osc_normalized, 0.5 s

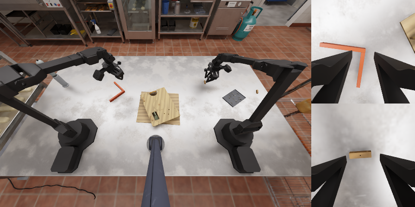R 488 -407 793, 0 5 -100, 100 -8 0, 46. L 398 238 902, 13 -11 -99, -64 -77 0, 30. Head 0 60. Camera -93 0 1412, 50 0 -87, 0 -100 0

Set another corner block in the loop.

[-0.031, 0.028, -0.122, -0.078, 0.004, 0.015, -0.41, 0.000, 0.000, 0.000, 0.000, 0.000, 0.000, 0.09, 0.000, 0.000]
